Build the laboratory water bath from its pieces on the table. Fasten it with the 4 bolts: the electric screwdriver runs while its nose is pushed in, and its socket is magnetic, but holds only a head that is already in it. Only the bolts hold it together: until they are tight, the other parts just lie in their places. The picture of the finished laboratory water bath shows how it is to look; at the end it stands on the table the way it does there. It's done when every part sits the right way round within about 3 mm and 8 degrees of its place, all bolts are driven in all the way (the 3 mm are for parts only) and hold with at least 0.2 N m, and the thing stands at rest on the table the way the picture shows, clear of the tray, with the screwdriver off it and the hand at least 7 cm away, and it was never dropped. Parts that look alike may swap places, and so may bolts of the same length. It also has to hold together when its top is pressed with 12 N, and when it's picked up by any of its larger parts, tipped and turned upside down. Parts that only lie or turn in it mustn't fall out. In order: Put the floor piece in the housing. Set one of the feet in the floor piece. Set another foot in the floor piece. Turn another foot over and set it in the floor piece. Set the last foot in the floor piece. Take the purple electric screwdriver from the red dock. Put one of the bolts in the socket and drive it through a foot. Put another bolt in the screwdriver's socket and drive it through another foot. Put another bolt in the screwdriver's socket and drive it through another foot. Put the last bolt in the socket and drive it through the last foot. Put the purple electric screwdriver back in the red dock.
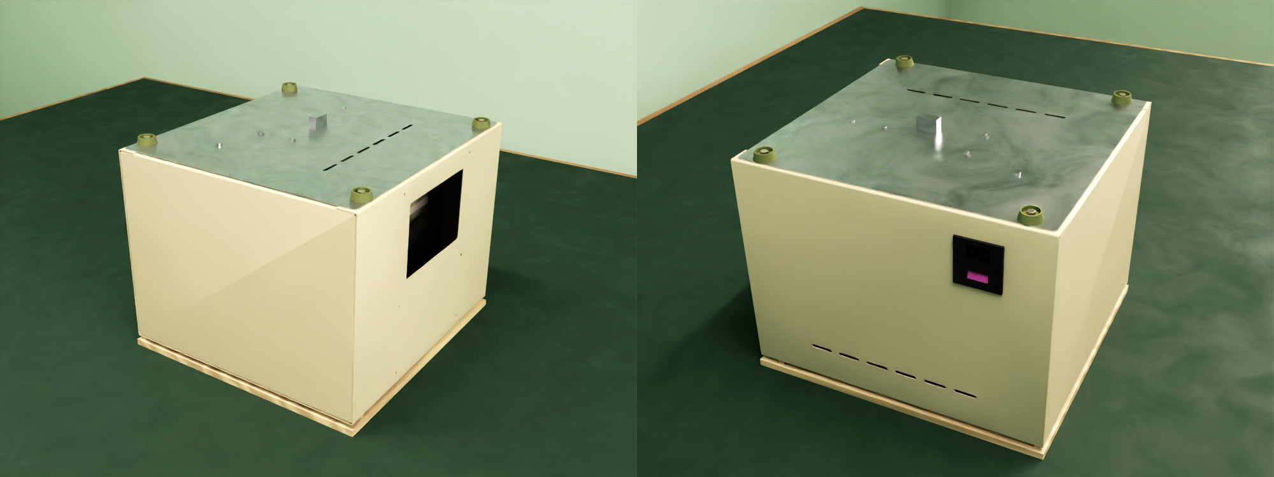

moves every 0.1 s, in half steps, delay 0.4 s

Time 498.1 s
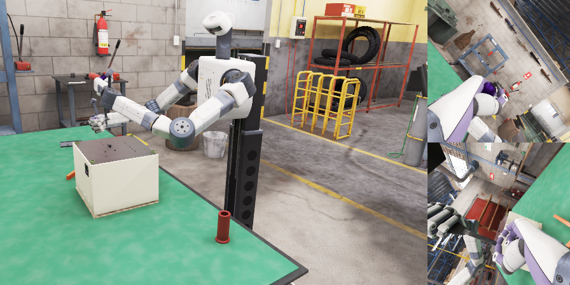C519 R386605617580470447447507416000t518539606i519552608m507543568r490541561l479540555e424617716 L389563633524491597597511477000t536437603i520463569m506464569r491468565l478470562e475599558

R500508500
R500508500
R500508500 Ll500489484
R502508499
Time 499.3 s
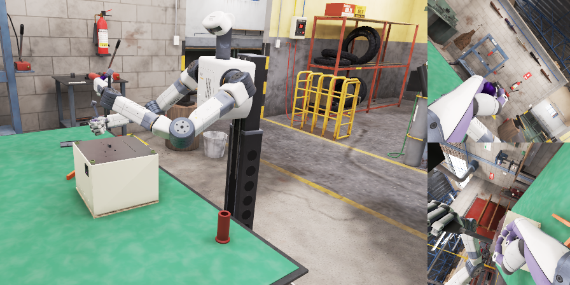C519 R387608616580470447447507416000t518539606i519552608m507543568r490541561l479540555e424618715 L389563633524491597597511477000t536437603i520463569m505464569r491468565l479470562e475599558

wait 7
Lm500491488
hold
hold
hold
hold
Lr500489487
Lm500490488
hold
hold
Rt500502500 Lr499489487
hold
Rt500502499
hold
hold
hold
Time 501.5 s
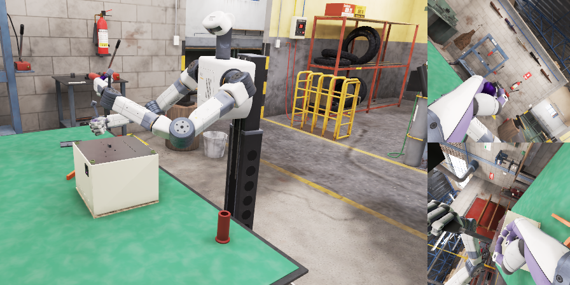C519 R387608617580470447447507416000t518539606i519552608m507543568r490541561l479540555e424618715 L389563633524491597597511477000t536437603i520463569m505464569r491468565l478470562e475599558

Lm501491488
hold
hold
Lr498489487
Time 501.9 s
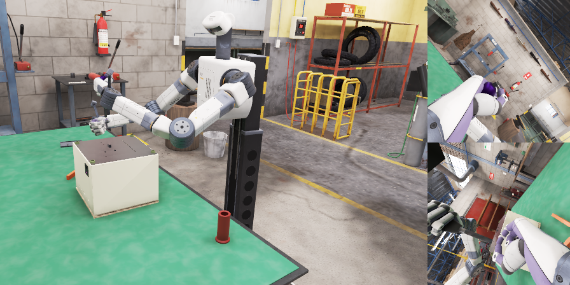C519 R387608617580470447447507416000t518539606i519552608m507543568r490541561l479540555e424618715 L389563633524491597597511477000t536437603i520463569m506464569r491468565l478470562e475599558

hold
Lm500491488
hold
hold
hold
Rt500503499 Lm499490488
Lr499489487
hold
Rt500502499
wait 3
Ri500498499 Li501492489l500489484
hold
Rt500503498
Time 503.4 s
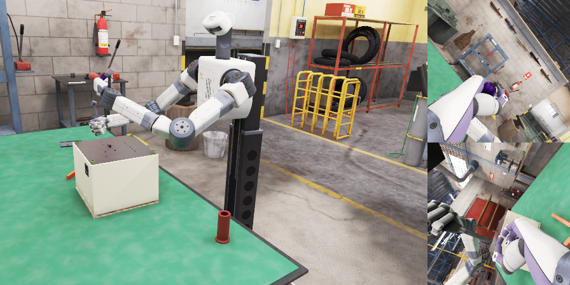C519 R387608617580470447447507416000t517539606i519552608m507543568r490541561l479540555e424618715 L389563633524491597597511477000t536437603i520463569m505464569r491468565l478470562e475599558

Lm500491488
Li501492490
Rt501502499
hold
Ll499490484
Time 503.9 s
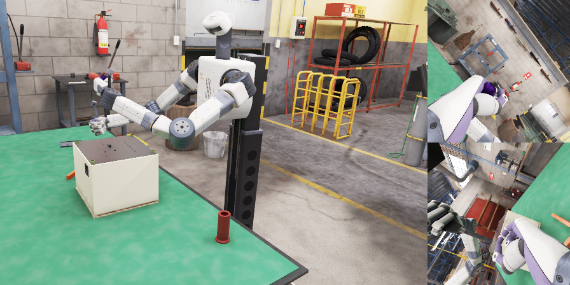C519 R387608617580470447447507416000t517539606i519552609m507543568r490541561l479540555e424618715 L389563633524491597597511477000t536437603i520463569m505464569r491468565l479470562e475599558

hold
hold
hold
hold
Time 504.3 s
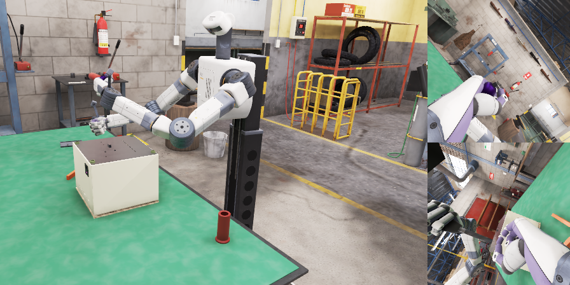C519 R387608617580470447447507416000t518539606i519552609m507543568r490541561l479540555e424618715 L389563633524491597597511477000t536437603i520463569m505464569r491468565l479470562e475599558

hold
Lr500489487
Lm501490488
hold
Lr499489487
hold
Rt500502499
Lm500491488
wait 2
Lm499490488
hold
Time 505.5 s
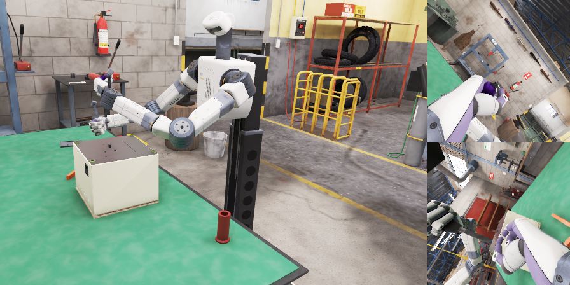C519 R387608617580470447447507416000t518539606i519552609m507543568r490541561l479540555e424618715 L389563633524491597597511477000t536437603i520463569m506464569r491468565l478470562e475599558

hold
hold
Lr498489487
hold
hold
hold
Lr499489487
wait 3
Lm500490488l500489484
Li502492491
hold
hold
R499498498
R499494498 Lr499489487
R500490496
R499490498 Ll499490484
R499490498 Li501492490
R498492501
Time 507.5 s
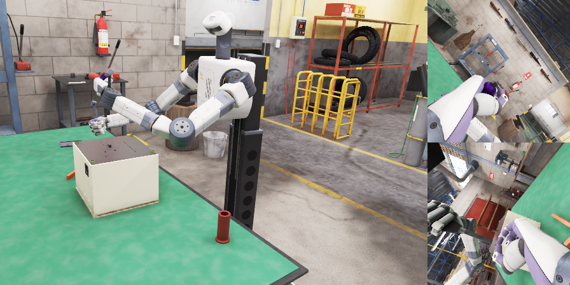C519 R386607616580470447447507416000t518539606i519552609m507543568r490541561l479540555e424618715 L389563633524491597597511477000t536437603i520463569m505464569r491468565l479470562e475599558

R500492500
R500494500i501497498
R499494498500496500500
R499496498500484500500
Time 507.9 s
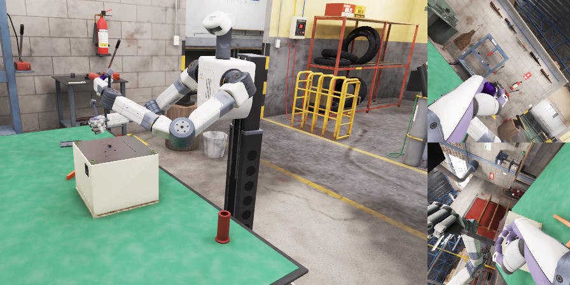C519 R386606616580470447447508416000t518539606i519552609m507543568r490541561l479540555e424618715 L389563633524491597597511477000t536437603i520463569m505464569r491468565l478470562e475599558

R499498498500480500500
R500498500500496500500 Lm501490488
R501498502500516500500e512510530
R502498504500530500500
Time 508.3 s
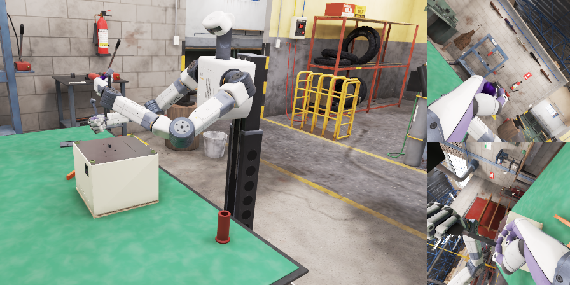C519 R386605616582470451450508413000t518539606i519552609m507543568r490541561l479540555e422616713 L389563633525491597597511476000t536437603i520463569m505464569r491468565l478470562e475599558

R502498504500526500500
R503498501500506500500
R499498498500488500500 Lm500490488
R499500498500486500500 Li501492490
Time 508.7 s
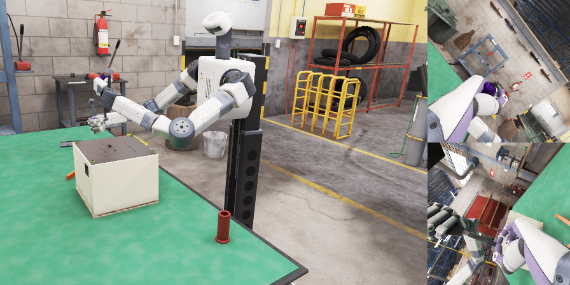C519 R386605616579470446446508416000t517539606i519552608m507543568r490541561l479540555e423617716 L389563633525491597597511476000t536437603i520463569m506464569r491468565l479470562e475598558

Lm499490488
R503498501
hold
hold
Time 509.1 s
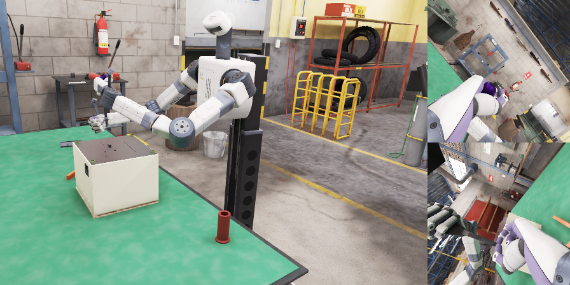C519 R386605616579470447446508416000t517539606i519552608m507543568r490541561l479540555e423617716 L389563633524491597597511476000t536437603i520463569m506464569r491468565l479470562e475598558

hold
R501502497
R502504499
R502506499
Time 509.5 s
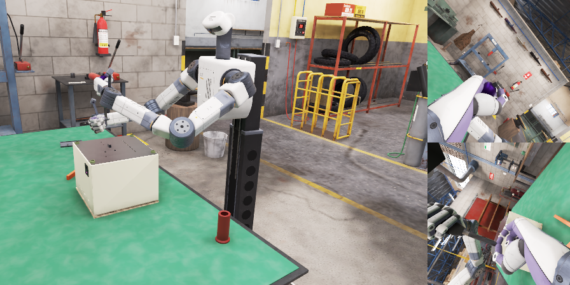C519 R386605616579470447447508416000t517539606i519552608m507543568r490541561l479540555e423617716 L389563633524492597597511476000t536437603i520463569m505464569r491468565l478470562e475598558

R500506500
R499508498
R500510500
R500510500
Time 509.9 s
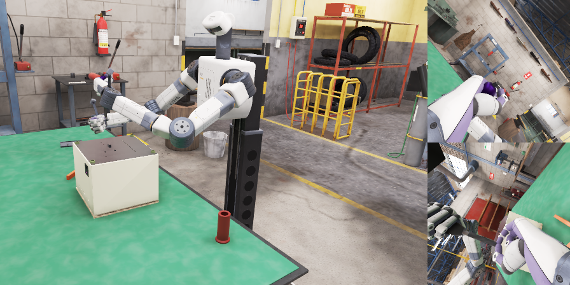C519 R386605616579470447447508416000t517539606i520552608m507543568r490541561l479540555e423617715 L389563633524491597597511477000t536437603i520463569m505464569r491468565l478470562e475599558

R498510501i500498499
Li500492490
hold
hold
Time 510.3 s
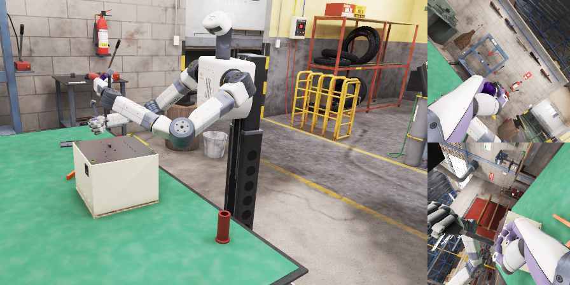C519 R386607616580470447447508416000t517539606i520552608m507543568r490541561l479540555e424618715 L389563633524491597597511477000t536437603i520463569m505464569r491468565l478470562e475599558

hold
Rt501502499
Li501492490l500489484
hold
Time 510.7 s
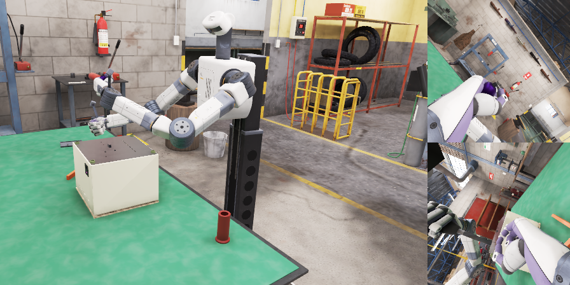C519 R386608616579470447447508416000t517539606i519552609m507543568r490541561l479540555e424618714 L389563633524491597597511477000t535437603i519463569m505464569r491468565l478470562e475599558

hold
hold
hold
hold
Li502492490
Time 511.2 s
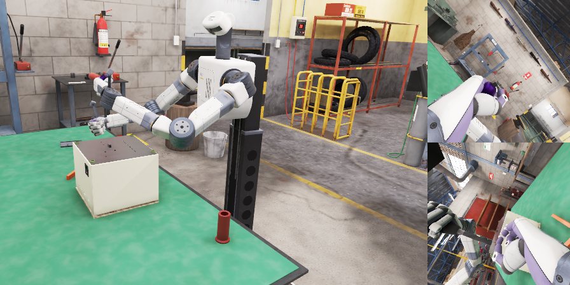C519 R386608616579470447447508416000t518539606i519552609m507543568r490541561l479540555e424618714 L389563633524491597597511477000t536437603i520463569m505464569r491468565l479470562e475599558

Lm500490488
Ll499490484
hold
hold
hold
hold
hold
hold
Li501492490
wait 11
Lm501490488
hold
hold
hold
hold
Lm500490488
hold
hold
Lm499490488
hold
hold
hold
hold
Ll500489484
hold
hold
Lr500489487
hold
hold
Lr499489487
Li500492490l499490484
hold
Lm500490488
hold
hold
Li501492490
hold
hold
hold
Lr498489487
hold
Li502492490
hold
Lr499489487
hold
hold
hold
hold
hold
hold
hold
Li501492490
Lm501490488
hold
hold
hold
Lr499489487
Lm500490488
hold
hold
Lm499490488
hold
hold
R503498501
R503492501
R503490503
R503488501
R503492501
R500492500
R500492500
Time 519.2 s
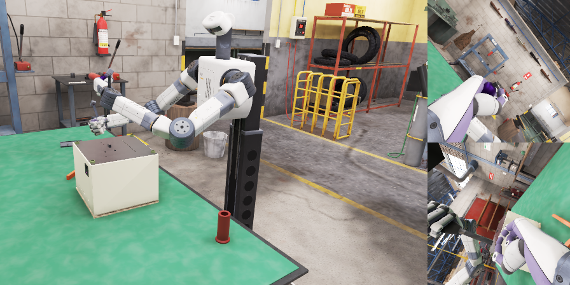C519 R386607616580470447447508416000t518539606i519552609m507543568r490541561l479540555e424618715 L389563633524491597597511477000t535437603i520463569m505464569r491468565l478470562e475599558

R500492500
R500496500498494501500
R500498500498480501500
R501498497500482500500 Lm500490488
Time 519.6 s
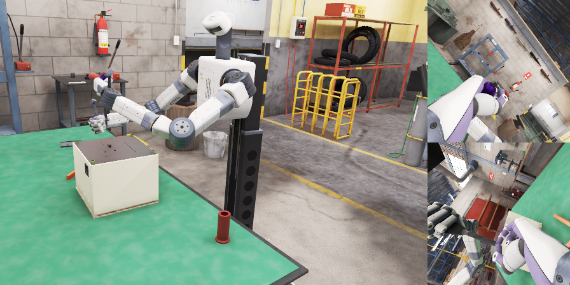C519 R386605616579470447447508416000t518539606i519552609m507543568r490541561l479540555e424617716 L389563633524491597597511477000t535437603i520463569m505464569r491468565l478470562e475599558

R500498500500500500500 Ll500489484
R502498504500520500500e529526527
R502498506500532500500
R504498505500524500500
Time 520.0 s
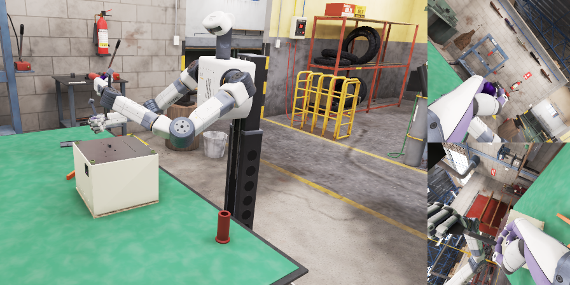C519 R387605616583470454454507412000t518539606i519552609m507543568r490541561l479540555e422616713 L389563633524491597597511477000t535437603i520463569m505464569r491468565l478470562e475599558

R503498501500500500500t500502499
R499498498500486500500
R498498496500488500500
Ll499490484
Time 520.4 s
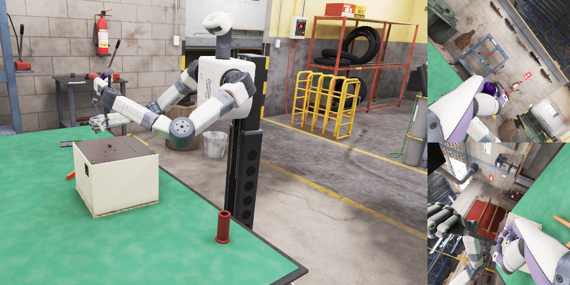C519 R387605616576470442441508419000t518539606i519552609m507543568r490541561l479540555e427620718 L389563633524492597597511477000t535437603i520463569m505464569r491468565l479470562e475599558

hold
hold
hold
hold
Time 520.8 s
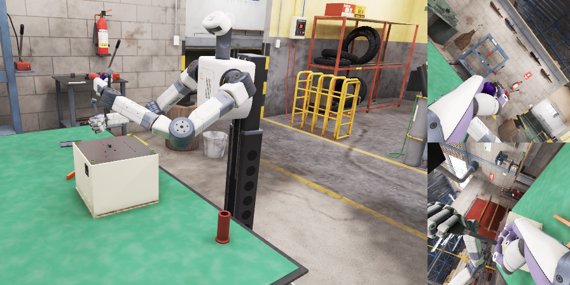C519 R387605616579470447447508416000t517539606i519552609m507543568r490541561l479540555e425619715 L388563633524492597597511477000t535437603i520463569m505464569r491468565l479470562e475598558

R500500500
R500502500 Li500492490
R498506501
R498508501
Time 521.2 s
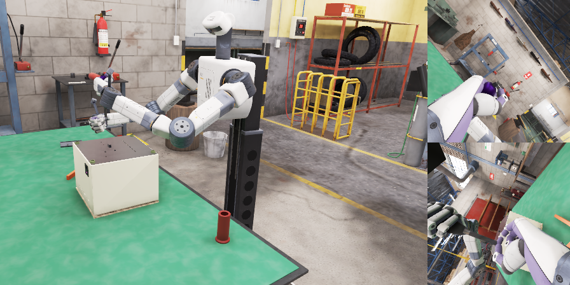C519 R387605616579470447447508416000t517539606i519552609m507543568r490541561l479540555e425619715 L389563633524492597597511477000t535437603i520463569m505464569r491468565l478470562e475598558

R498510501
R500510500
R500510500 Li501492490
hold
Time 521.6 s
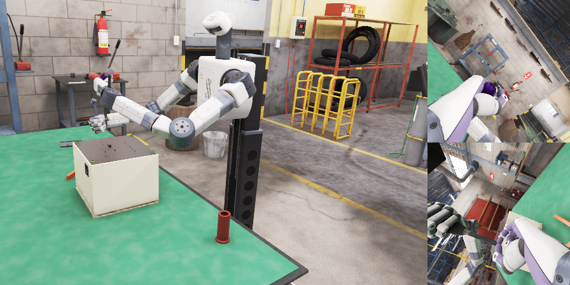C519 R386606616579470447447507416000t518539606i519552609m507543568r490541561l479540555e425619715 L389563633524491597597511477000t535437603i519463569m505464569r491468565l478470562e475599558

hold
hold
Lm501490489
Li502492490
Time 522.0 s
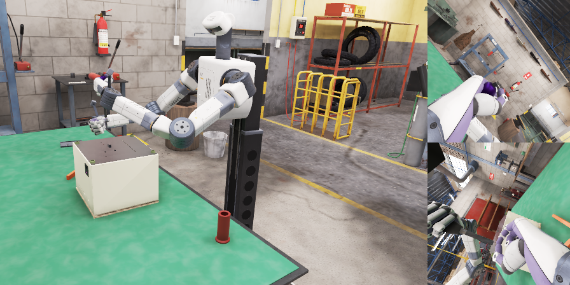C519 R386607616579470447447508416000t518539606i519552609m507543568r490541561l479540555e425619714 L389563633524491597597511477000t535437603i519463569m505464569r491468565l478470562e475599558

hold
hold
hold
hold
Lm499491488
hold
hold
hold
Li501492490
hold
hold
hold
hold
hold
hold
hold
Ll500489484
hold
hold
hold
hold
Ll499490484
hold
hold
Lm500490488
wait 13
Li500492490
hold
hold
hold
Li501492490
hold
hold
hold
hold
hold
Li502492490
hold
Lm501491488
hold
hold
hold
hold
Lm500490488
Rt501503499
Li501492490
Lm499491488
hold
Ll500489484
hold
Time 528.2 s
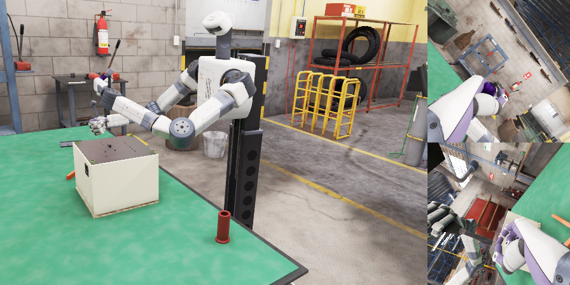C519 R386607616579470447447508416000t518540606i519552609m507543568r490541561l479540555e425619714 L389563633524491597597511477000t536437603i520463569m506464569r491468565l478470562e475599558

hold
hold
hold
hold
hold
hold
Ll499490484
hold
hold
Lm500490488
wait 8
Lr500489488
hold
hold
hold
Lr499489487
hold
hold
Li500492490
hold
hold
R502496499 Lr498489487l500489484
R504492498 Li501492490
R504492498
R503494501
R502494499 Ll499490484
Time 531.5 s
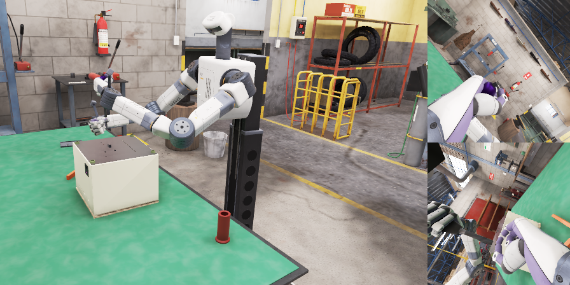C519 R386607616579470447447508416000t518540606i519552609m507543568r490541561l479540555e425619714 L389563633524491597597511477000t535437603i519463569m505464569r491468565l478470562e475599558

R500492500 Lr499489487
R500492500
R500494500500494500500
R500496500500482500500 Li502492490
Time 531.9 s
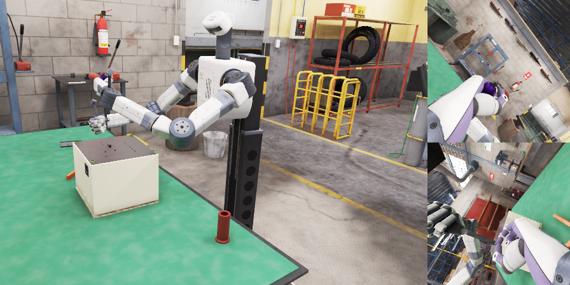C519 R387606616579470447447508416000t518540606i519552609m507543568r490541561l479540555e425619715 L389563633524491597597511477000t535437603i519463569m505464569r491468565l479470562e475599558

R499498498500480500500
R499498498501498502500 Lm501490488
R503498501501518502500
R504496505500530500500
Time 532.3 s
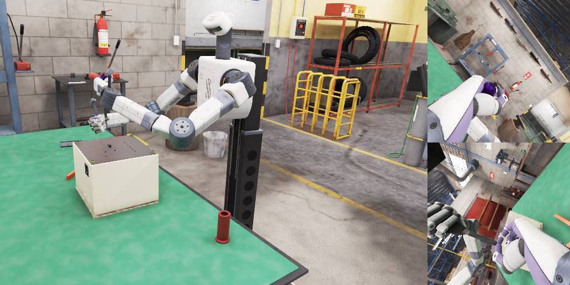C519 R387605616582470451451508413000t518540606i519552609m507543568r490541561l479540555e423618713 L389563633524491597597511477000t535437603i520463569m505464569r491468565l478470562e475599558

R504496505498526501500
R502498499500504500500
R499500498500488500500 Lm500490489
R498500496500486500500
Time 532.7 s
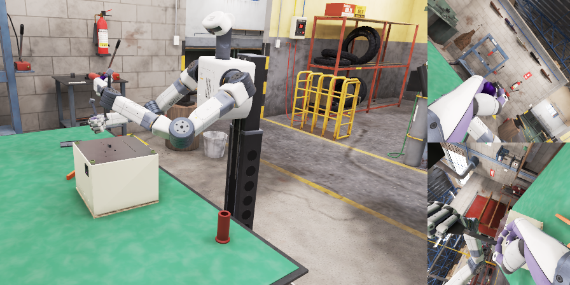C519 R387605616579470446445508417000t518540606i519552609m507543568r490541561l479540555e426619715 L389563633524491597597511477000t536437603i520463569m506464569r491468565l479470562e475598558

Li501492490m499490488
hold
hold
hold
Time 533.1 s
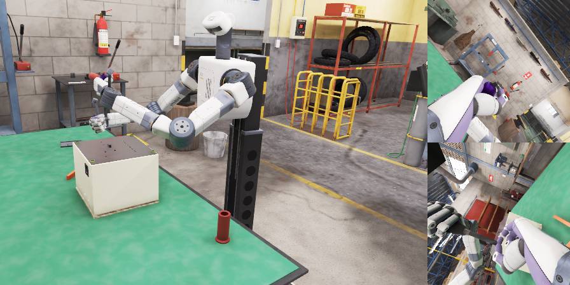C519 R387605616579470447446508416000t518540606i519552609m507543568r490541561l479540555e425619715 L388563633524492597597511477000t536437603i520463569m506464569r491468565l479470562e475598558

R500500500
R501502502
R501504502
R503506501 Ll500489484
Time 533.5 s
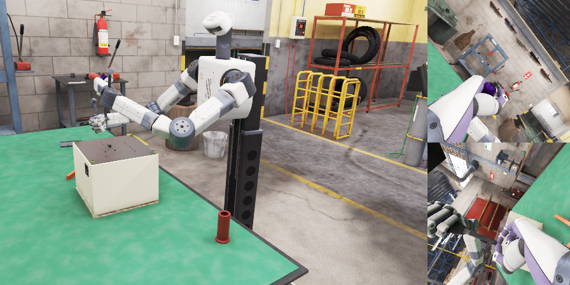C519 R387605616580470447447507415000t518540606i519552609m507543568r490541561l479540555e425619714 L389563633524492597597511476000t536437603i520463569m505464569r491468565l478470562e475598558

R503508501
R502510499
R500510500
R500508500
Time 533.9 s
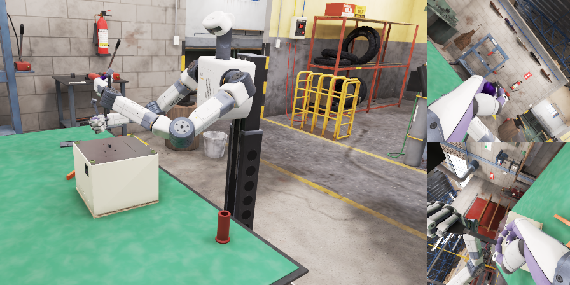C519 R387605616580470447447507416000t518540606i519552609m507543568r490541561l479540555e425619714 L389563633524491597597511477000t536437603i520463569m505464569r491468565l478470562e475599558

R501508502
Ll499490484
hold
hold
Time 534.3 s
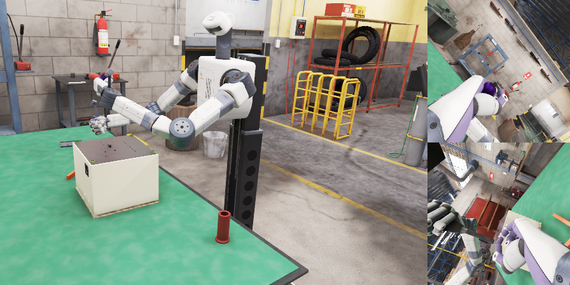C519 R387607616580470447447507415000t518540606i519552609m507543568r490541561l479540555e426620714 L389563633524491597597511477000t536437603i520463569m505464569r491468565l479470562e475599558

Lr499489486
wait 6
Li501492490
hold
Lm500491488
hold
hold
hold
Lr499489487
hold
hold
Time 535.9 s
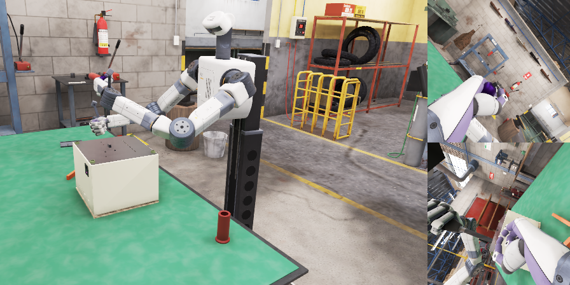C519 R387608616580470447447507415000t518540606i519552609m507543568r490541561l479540555e426620714 L389563633524491597597511477000t536437603i520463569m505464569r491468564l479470562e475599558

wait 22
Lm501490488
hold
hold
Ll500489484
Lm500490488
hold
hold
hold
hold
Lm499490488
Lr499489488
hold
Ll499490485
hold
hold
hold
Lr499489487
hold
hold
hold
R497496499
R496490500
R496488500e493490503
R497488499 Lm500490488l499490484
R499492498
R499494498
R500494500
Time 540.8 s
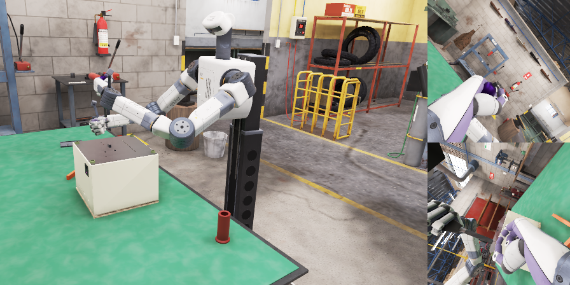C519 R387607616580470447447507415000t518540606i519552609m507543568r490541561l479540555e425619714 L389563633524491597597511477000t536437603i520463569m505464569r491468565l478470562e475599558

R500494500
R500496500500490500500t500502499
R497496499500478500500
R497496497500486500500 Ll500489484
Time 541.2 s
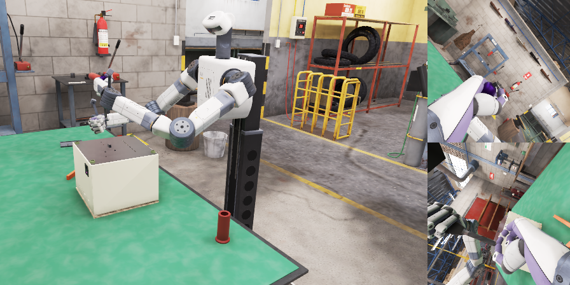C519 R386605616580470447447507415000t518540606i519552609m507543568r490541561l479540555e424618714 L389563633524491597597511477000t536437603i520463569m505464569r491468565l478470562e475599558

R499498498500508500500
R503498503500526500500
R504498505500532500500
R502498504500516500500
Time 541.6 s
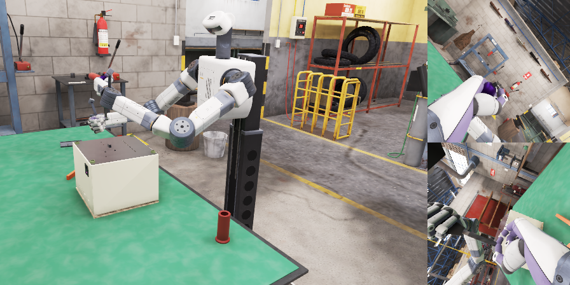C519 R386605616584470455455508411000t517540606i519552609m507543568r490541561l479540555e422616710 L389563633524491597597511477000t536437603i520463569m505464569r491468565l478470562e475598558

R501500497500494500500
R498500496500484500500
hold
hold
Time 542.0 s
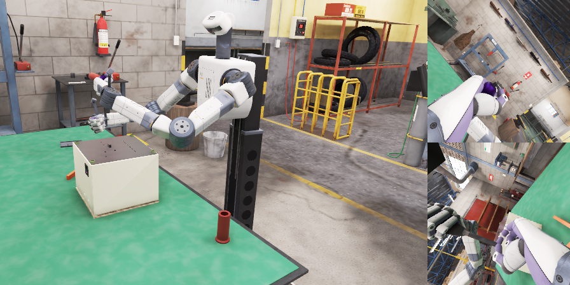C519 R386605616576470442441508419000t517540606i519552609m507543568r490541561l479540555e427620717 L389563633525492597597511476000t536437603i520463569m505464569r491468565l479470562e475598558

hold
Ll499490484
hold
R502500499
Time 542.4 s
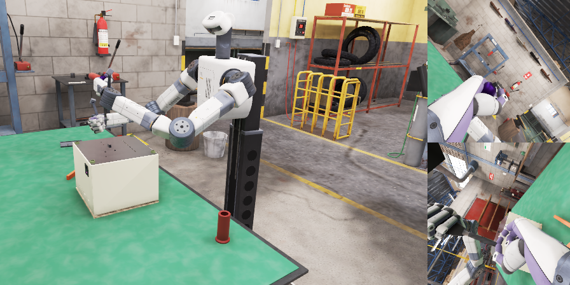C519 R386605616580470447447508416000t517540606i519552609m507543568r490541561l479540555e425618714 L388563633524491597597511477000t536437603i520463569m505464569r491468565l479470562e475598558

R502502499
R503504501
R503506501 Lm501490489
R502508499 Lr499489486
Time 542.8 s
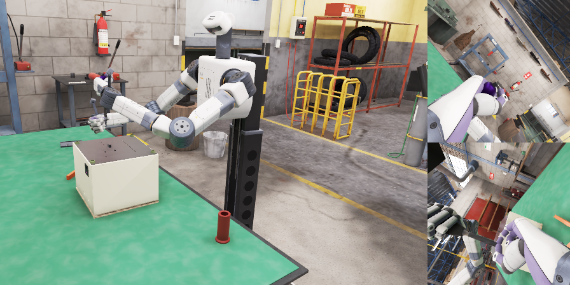C519 R386605616580470447447508416000t517540606i519552609m507543568r490541561l479540555e425618714 L389563633524492597597511477000t536437603i520463569m505464569r491468565l478470562e475598558

R500510500
R500510500
R500508500
R500506500 Lm500490488
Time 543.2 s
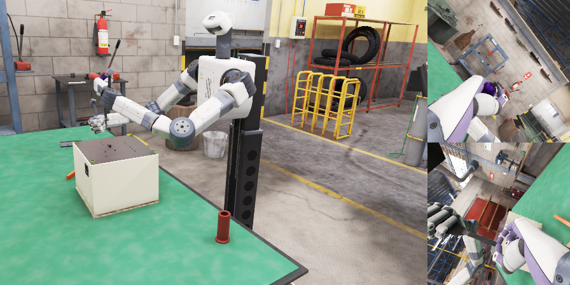C519 R386606616580470447447508416000t517540606i519552609m507543568r490541561l479540555e425619714 L389563633524491597597511477000t536437603i520463569m506464569r491468565l478470562e475599558

hold
hold
Lm499490488r499489487
hold
